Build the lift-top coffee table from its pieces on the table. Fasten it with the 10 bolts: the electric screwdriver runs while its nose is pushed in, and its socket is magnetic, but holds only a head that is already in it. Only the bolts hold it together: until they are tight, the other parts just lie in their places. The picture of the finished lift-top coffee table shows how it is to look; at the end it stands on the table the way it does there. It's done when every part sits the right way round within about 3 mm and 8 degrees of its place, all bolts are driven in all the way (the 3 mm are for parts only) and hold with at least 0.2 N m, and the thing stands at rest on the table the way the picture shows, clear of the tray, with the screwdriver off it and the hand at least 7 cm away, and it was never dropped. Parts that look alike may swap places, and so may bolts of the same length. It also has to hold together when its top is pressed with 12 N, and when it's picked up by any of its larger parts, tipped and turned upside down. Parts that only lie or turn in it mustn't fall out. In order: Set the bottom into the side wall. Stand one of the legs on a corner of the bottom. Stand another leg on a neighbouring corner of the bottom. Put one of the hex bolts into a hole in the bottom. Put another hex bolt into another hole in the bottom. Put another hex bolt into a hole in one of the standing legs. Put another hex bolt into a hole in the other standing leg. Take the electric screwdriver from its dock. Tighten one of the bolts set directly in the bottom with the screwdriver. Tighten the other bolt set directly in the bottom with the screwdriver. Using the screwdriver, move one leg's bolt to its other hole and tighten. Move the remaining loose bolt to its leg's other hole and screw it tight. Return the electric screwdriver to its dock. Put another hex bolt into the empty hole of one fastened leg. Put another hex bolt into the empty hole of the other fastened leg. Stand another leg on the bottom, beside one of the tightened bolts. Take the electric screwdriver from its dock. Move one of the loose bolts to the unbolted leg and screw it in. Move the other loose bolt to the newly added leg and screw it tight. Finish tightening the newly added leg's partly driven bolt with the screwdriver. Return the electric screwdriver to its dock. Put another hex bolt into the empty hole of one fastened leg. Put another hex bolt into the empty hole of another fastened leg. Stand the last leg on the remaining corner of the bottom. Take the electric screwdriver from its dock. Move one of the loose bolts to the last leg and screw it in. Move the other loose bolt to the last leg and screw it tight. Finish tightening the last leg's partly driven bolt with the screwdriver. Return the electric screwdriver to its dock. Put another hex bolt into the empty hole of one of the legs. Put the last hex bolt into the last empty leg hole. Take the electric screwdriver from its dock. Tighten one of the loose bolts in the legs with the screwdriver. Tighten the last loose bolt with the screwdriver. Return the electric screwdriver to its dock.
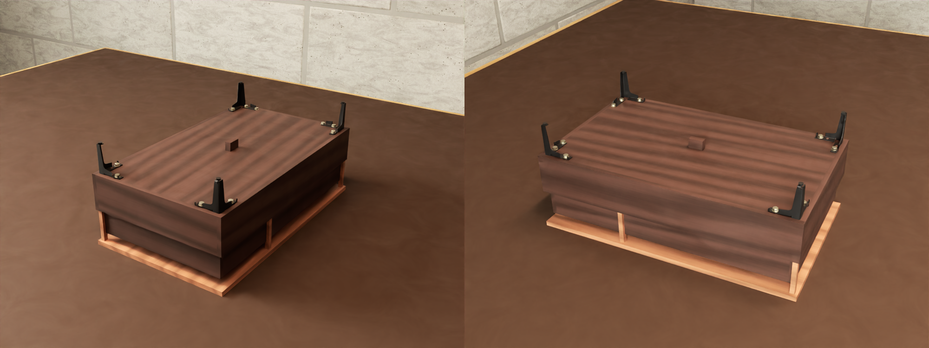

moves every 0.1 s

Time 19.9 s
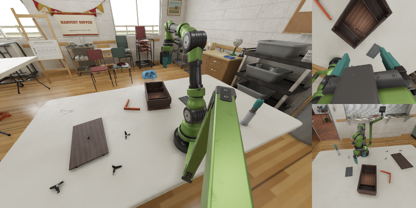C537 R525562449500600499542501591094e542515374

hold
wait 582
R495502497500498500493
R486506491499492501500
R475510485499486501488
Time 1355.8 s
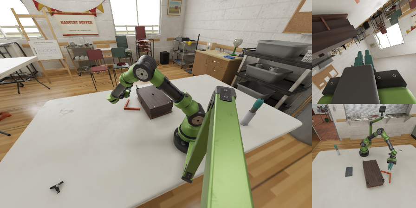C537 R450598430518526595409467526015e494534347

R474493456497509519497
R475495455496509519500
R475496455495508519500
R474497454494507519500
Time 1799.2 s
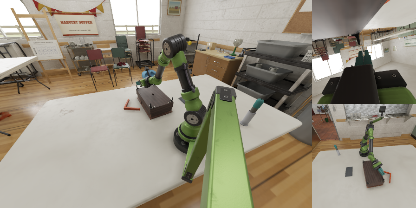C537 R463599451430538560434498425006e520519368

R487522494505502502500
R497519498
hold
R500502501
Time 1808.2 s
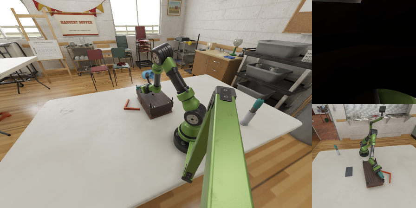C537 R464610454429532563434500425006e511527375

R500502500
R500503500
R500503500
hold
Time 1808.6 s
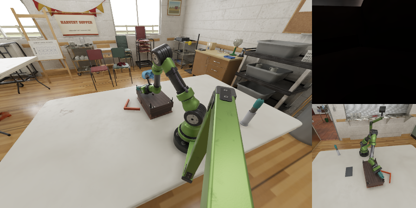C537 R464611454429532563434500425006e510528376

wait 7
R500500500500500500515
R500500500500500500504
hold
hold
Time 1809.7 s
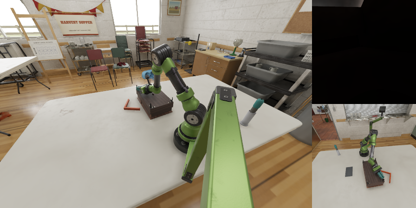C537 R464612454429532563434500425010e510528376

hold
hold
hold
hold
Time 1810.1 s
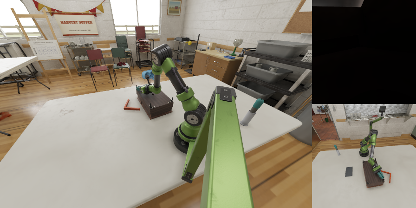C537 R464612454429532563434500425010e510528376

hold
hold
hold
hold
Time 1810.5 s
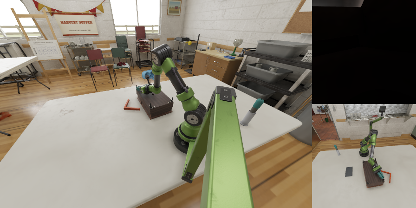C537 R464612454429532563434500425010e510528376

hold
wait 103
R501499499
R503496497
R504490496
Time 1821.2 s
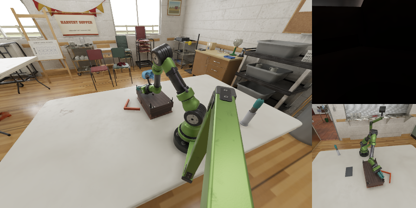C537 R465611453429532563434500425010e511528375

R504483497500500499500
R508477499502500497503
R519473500505501493500
R529470501507502490509
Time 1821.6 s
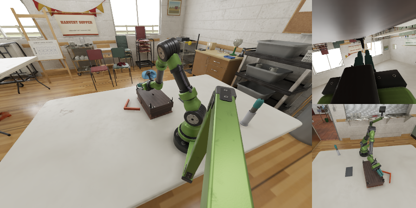C537 R470602452431533564434506426010e518521369

R535466502508502488500
R537464502508502487505
R538464501509502486500
R539466501509502486500
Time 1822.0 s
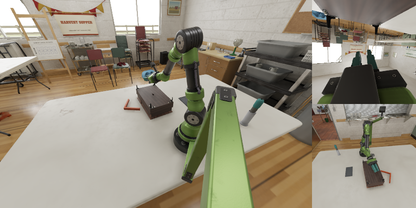C537 R483589453439537570434525429021e535512358

R541469500508503486500
R543471499507504485511
R545474497507504484500
R546475496506504484500
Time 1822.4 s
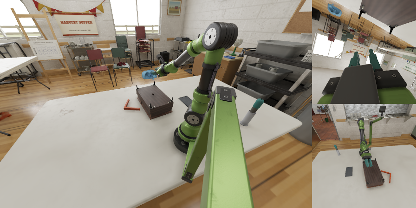C537 R504574452453541578440550437032e556509346

R547476496506505484500
R548476495505506484503
R548478492504506484500
R548479491503506484509
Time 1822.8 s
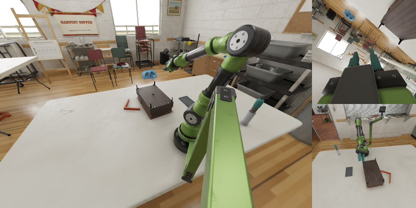C537 R522565450467544584448566445035e568512333

R549482490502506484500
R550483489501507484500
R550485488499507485500
R550487487498507485511e515513480
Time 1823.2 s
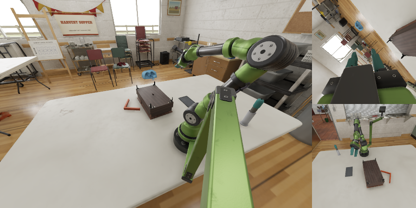C537 R546556444488548587462579451044e578517322

R551488486497507485500
R552490484496507485500
R551492482495507486500
R551495481493507487507
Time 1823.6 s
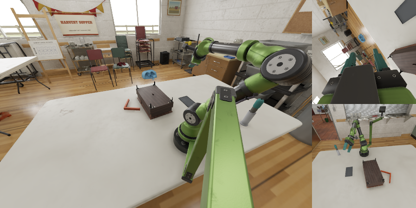C537 R568552437508553584475583450055e583523314

R550498480491507488500
R549500479491506488505e499506489
R548501477490506489500
R547503476488505490500
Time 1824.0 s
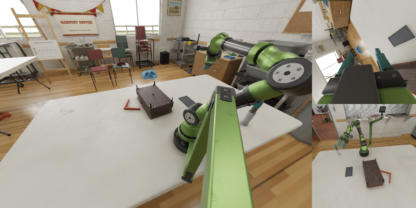C537 R587551429523560576484580442067e584526308

R548506474487505490500
R547508473486504491503
R547510472485503493500
R546512471485503494500
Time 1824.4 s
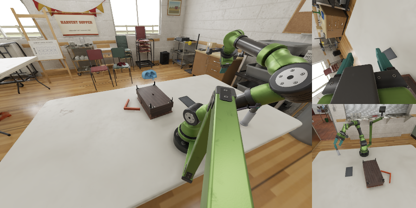C537 R610555416537571559490567426070e585529306

R544515470484502494500
R541517469483501496500
R539519469482500497500
R537522469482498498500
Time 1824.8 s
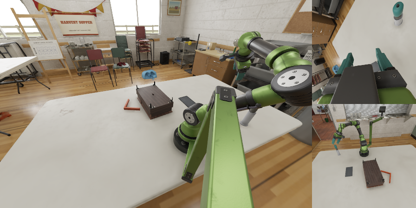C537 R628562402543581540493547412070e587530305

R536524469482498499500
R534527470483497500500
R531530471483496500500
R529532471484496501500e515511501
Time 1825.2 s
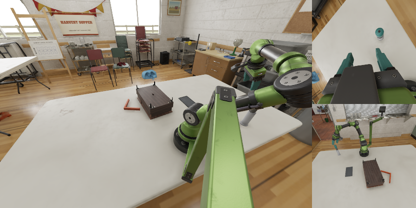C537 R641572391541588522497526403070e591532306

R526532473485496502500
R522529476487496502500
R517522481490496501500
R511514487493498501500
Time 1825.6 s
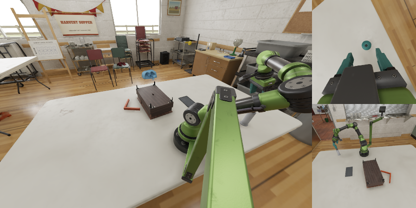C537 R652585379538592506503505400070e597536307

R505507494
R501501499499500500500
hold
hold
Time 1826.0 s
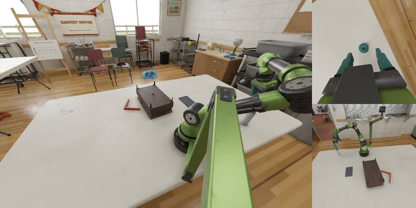C537 R654587377537593502504500400070e597537307

R500500500
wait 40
R501502500
R503508500
R506516500
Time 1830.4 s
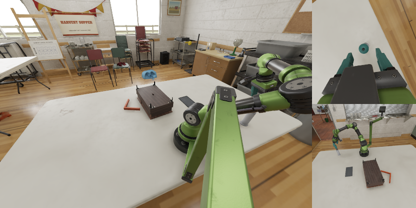C537 R655589377537593502504500400070e598537307

R508521500
R509524501
R509524500
R509523500
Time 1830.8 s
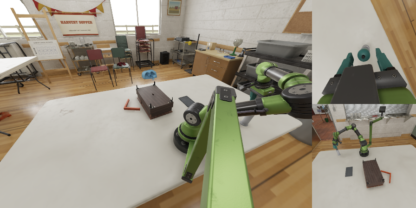C537 R658598377537593502504500400070e602542307

R508519500
R506515501
R503508500
R501502500500500500460
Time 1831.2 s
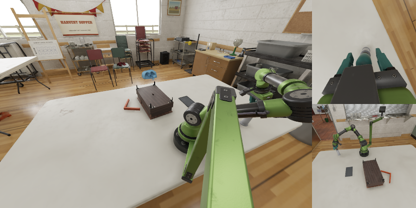C537 R661605377537593502504500400070e605545307

R500500500500500500460
R500500500500500500460
R500500500500500500460
R500500500500500500460
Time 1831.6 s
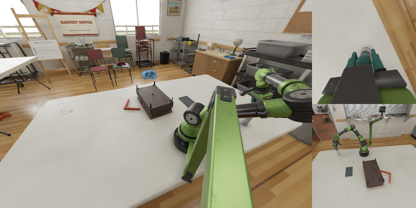C537 R661605377537593502504500400039e605545307

R500500500500500500461
hold
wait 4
Re483470513
hold
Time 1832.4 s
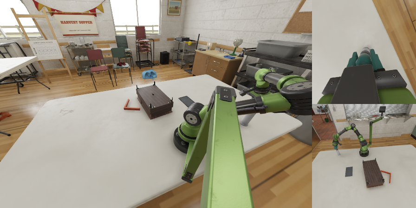C537 R661605377537593502505500400039e603541309

hold
hold
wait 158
R500494500
R500483499
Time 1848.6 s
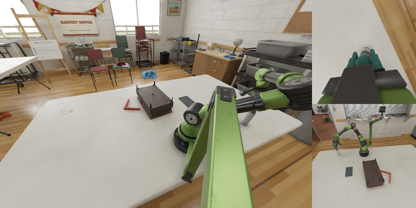C537 R661605377537593502504500400039e601538311

R500473499
R500470500
R500469501
R500468500
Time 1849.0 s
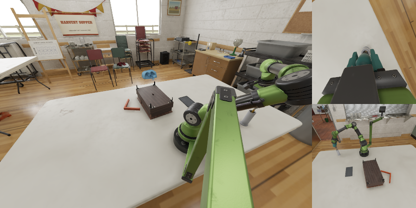C537 R661592377537593502504500400039e597533312

R500467500
R500467500
R496468502501501498500
R491469507504503494500
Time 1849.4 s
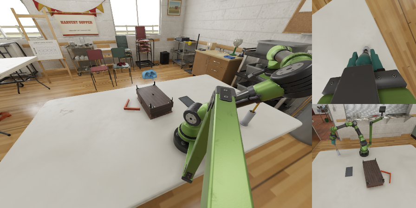C537 R661580377538593502504500400039e593529313

R486470515510506488500
R483471525515509482500
R480470530519510479500e469487493
R478469531521510477500
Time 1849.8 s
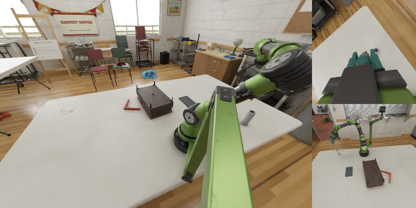C537 R654567385557581512496517402039e581523311

R476469531522507476500
R474471533523503477500e475493496
R471472534524499477500
R468473536523495477500e488497499
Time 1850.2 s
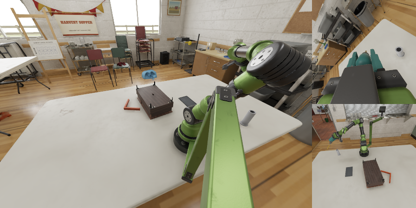C537 R642553401584545531503554416039e569519310

R466475536522491478500
R464476536522487479500e504500502
R462478535520483481500
R459479536517479482500
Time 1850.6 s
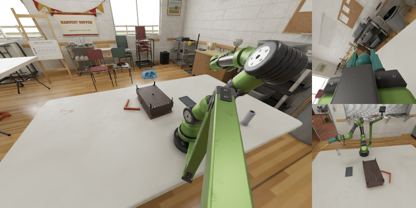C537 R628545415585509552532570436039e569519311

R457482536513477484500e519503507
R456487536510475486500
R455490536506474488500
R453493534501473490500
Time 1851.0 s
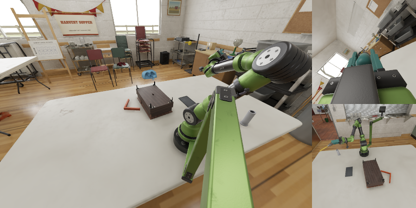C537 R610538431561481577565568466039e577520315

R451495532496472492500
R451498529493473493500
R451502527489475494500
R451505526485477496500
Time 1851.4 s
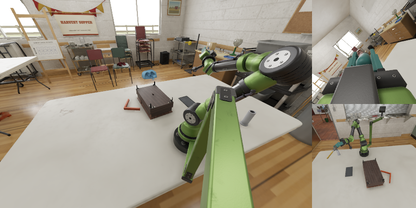C537 R586538446519485597581558493039e584522317

R451507525481480497500
R451509523478483497500
R453511521476486498500
R454513520475490499500
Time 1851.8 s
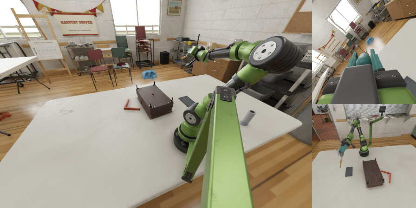C537 R565542456492517598584554497039e577516324

R454514517474494499500
R456517515473497499500
R457521514473501499500
R456522512473505498500
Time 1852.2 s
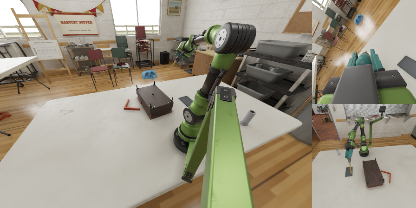C537 R545550463488555583585548480039e555509338

R456522511473509497500
R457521510475512497500
R459523509477515496500
R461526507480518495500e468515554
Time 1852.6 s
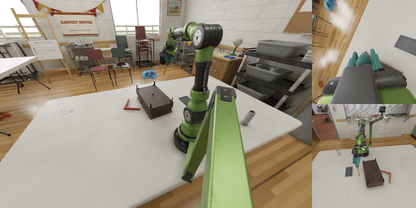C537 R527560467504582557581530450039e546511360

R463527505482519494500
R465526504484519493500
R471523504486517493500
R476518503489514495500
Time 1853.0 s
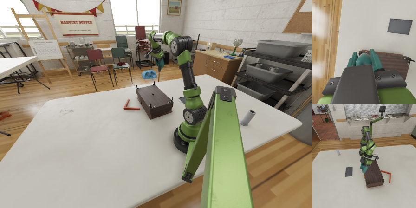C537 R513571470526592530565507424039e529522381

R483511502493509497500
R492505501497504499500
R498500500500501500500
hold
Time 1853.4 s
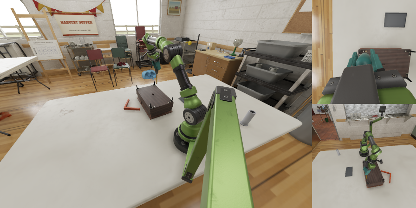C537 R508574470530593522558500419039e524528388

hold
hold
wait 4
R500499500499500500500
hold
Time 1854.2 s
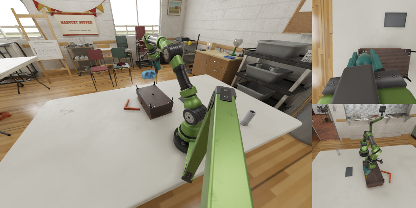C537 R508574470530593522558500419039e524528388

hold
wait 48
R499501501
R497503504
R495504507
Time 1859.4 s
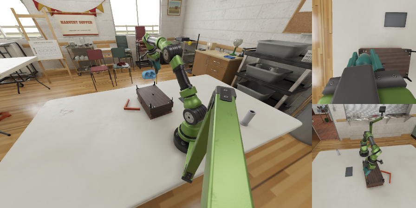C537 R508575471530593521558500419039e523529389

R495505508
R496506507
R497508504
R498507502
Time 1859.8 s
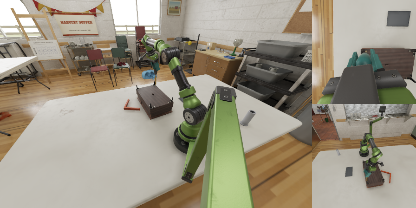C537 R506577474530593521558500419039e522532392

hold
hold
hold
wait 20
R500500499
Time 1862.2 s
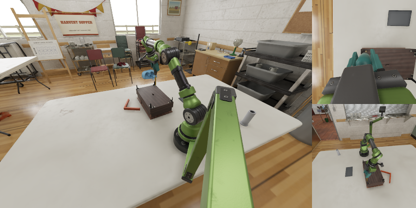C537 R506579474530593521558500419039e522533392

R500502499
R500502500
R500502500
R500503500
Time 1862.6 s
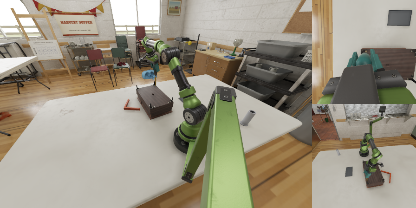C537 R506580474530593522558500419039e522532392

R500503500
R500504500
R500503500
hold
R500504500
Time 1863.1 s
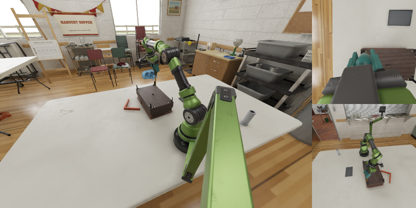C537 R506580474530593522558500419039e522532392

hold
R500504500
R500504500
hold
